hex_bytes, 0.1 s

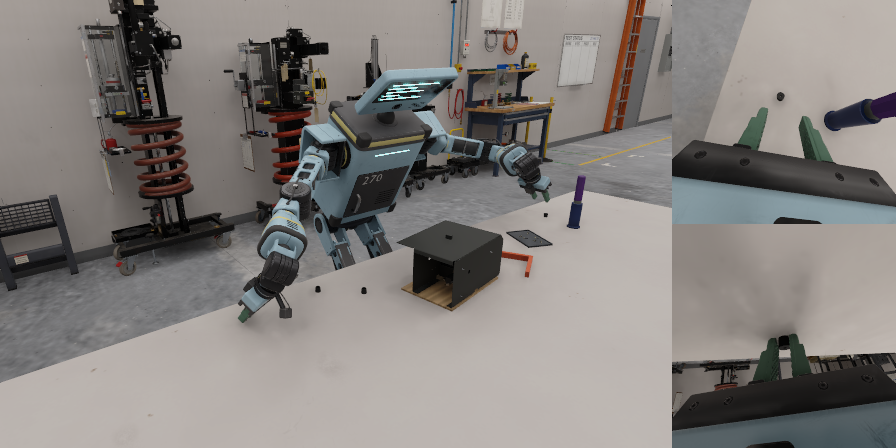R -265 607 957, -55 79 28, -45 0 -89, 17. L 828 521 1638, 53 77 35, 55 0 -84, 45. Base. Camera 624, -1 35 94, 100 4 0

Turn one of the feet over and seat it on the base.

7FD8037F1804812801E1480080080080080080097A800800800
